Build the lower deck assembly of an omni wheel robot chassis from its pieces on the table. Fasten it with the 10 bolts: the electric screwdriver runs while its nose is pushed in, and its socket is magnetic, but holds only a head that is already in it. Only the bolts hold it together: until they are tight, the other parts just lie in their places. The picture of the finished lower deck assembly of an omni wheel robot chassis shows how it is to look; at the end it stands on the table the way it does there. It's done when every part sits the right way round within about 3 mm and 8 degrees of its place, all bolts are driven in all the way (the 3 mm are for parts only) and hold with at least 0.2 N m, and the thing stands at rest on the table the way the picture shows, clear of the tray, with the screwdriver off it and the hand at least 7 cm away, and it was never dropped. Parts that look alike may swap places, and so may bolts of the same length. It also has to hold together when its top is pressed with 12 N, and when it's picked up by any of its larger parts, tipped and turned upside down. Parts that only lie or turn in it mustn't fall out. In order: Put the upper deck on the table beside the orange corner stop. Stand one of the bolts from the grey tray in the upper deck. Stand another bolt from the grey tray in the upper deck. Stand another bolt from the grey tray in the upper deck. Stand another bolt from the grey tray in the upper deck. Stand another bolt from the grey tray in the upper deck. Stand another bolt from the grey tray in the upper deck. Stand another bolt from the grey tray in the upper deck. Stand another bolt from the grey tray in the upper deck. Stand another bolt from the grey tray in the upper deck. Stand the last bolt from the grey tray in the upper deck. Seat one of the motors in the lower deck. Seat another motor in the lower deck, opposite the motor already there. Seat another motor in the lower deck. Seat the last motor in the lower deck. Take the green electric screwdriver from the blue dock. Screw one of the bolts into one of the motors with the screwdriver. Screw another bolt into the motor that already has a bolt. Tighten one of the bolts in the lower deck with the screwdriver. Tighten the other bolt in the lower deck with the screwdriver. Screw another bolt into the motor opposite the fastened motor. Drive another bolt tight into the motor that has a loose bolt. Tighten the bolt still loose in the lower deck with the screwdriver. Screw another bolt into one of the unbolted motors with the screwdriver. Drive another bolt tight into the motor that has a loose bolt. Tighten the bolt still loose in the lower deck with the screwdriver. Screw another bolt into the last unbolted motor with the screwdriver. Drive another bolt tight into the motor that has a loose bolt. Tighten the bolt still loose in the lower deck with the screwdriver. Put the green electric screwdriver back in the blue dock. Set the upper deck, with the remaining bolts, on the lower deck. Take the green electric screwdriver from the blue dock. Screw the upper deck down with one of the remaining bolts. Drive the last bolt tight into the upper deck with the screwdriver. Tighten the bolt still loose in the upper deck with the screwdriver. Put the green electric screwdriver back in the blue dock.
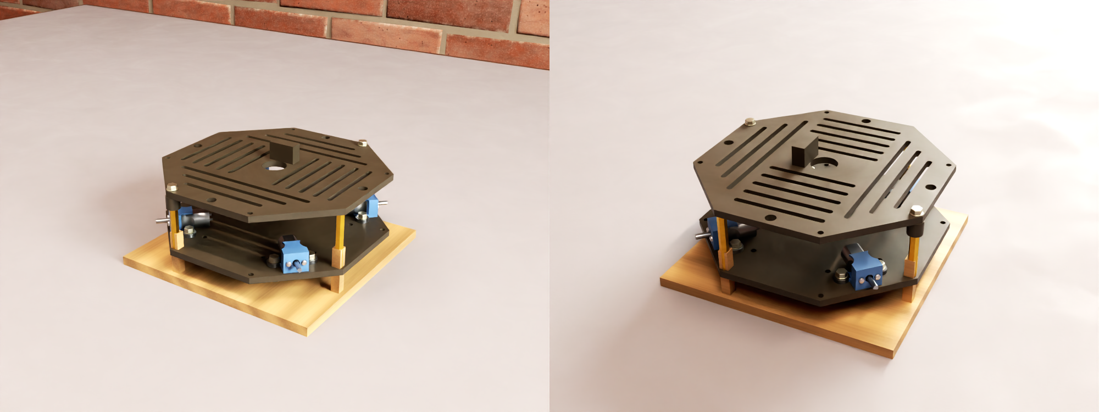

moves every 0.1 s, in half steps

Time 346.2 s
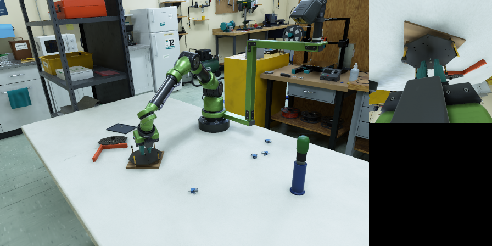C522 R448635504482590539409500458020e501544534

R503498496449500475500
R503500496449500475500
R503500494451500477500
R501498494458500480500
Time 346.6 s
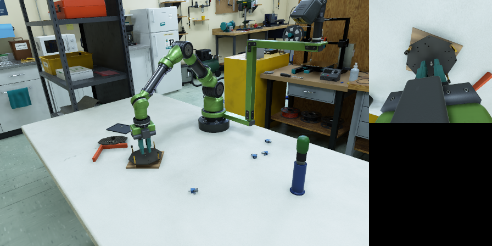C522 R449635503499600502409500458020e494535549

R501496496477500489500
hold
hold
hold
hold
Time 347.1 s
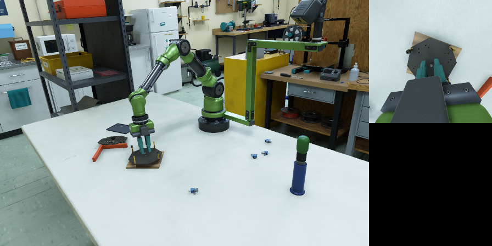C522 R449634503504600492409500458020e491534553

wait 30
R500502500
R500508500
R502516500
R502516500
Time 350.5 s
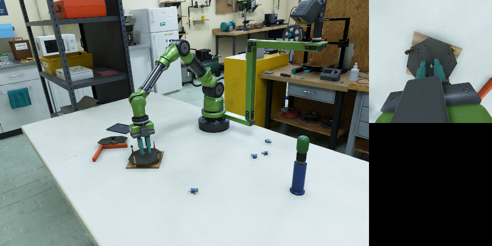C522 R449636503504600492409500458020e491534553

hold
hold
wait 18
R500500500500500500494
hold
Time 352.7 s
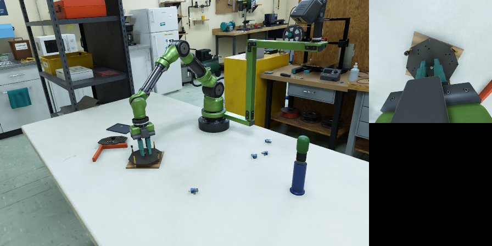C522 R449637503504600492409500458020e491535553

hold
hold
R500500500500500500495
hold
